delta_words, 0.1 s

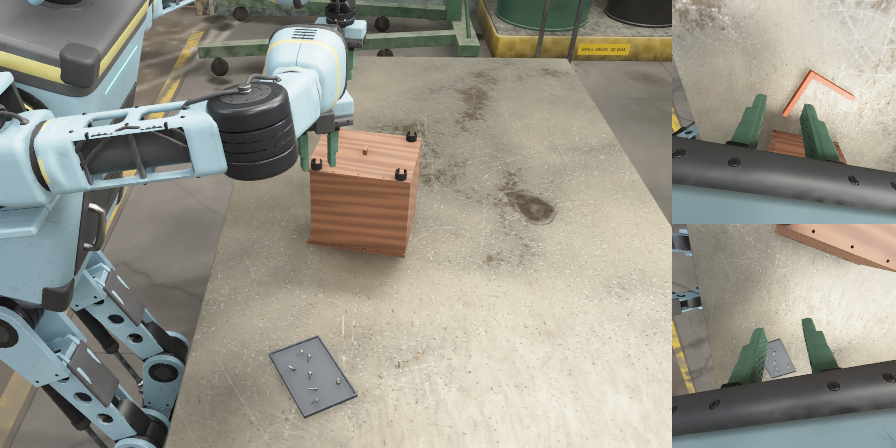R -30 615 998, -1 100 0, 95 1 31, 38. L 10 658 1458, 0 100 0, 98 0 -22, 37. Base. Camera 881, 0 60 80, 100 0 0

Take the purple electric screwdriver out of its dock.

L up 1 tipaway 0 B500500500
